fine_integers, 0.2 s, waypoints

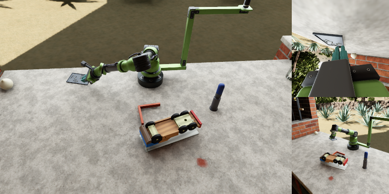R 23 -425 809, -37 -67 -64, 93 -24 -29, 6. Camera 1060 -115 1685, -70 6 -71, 7 100 1
2348,-42455,80851,19572,17376,-11518,620

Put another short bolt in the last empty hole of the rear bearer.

4634,-42282,81844,17767,21129,-12190,19
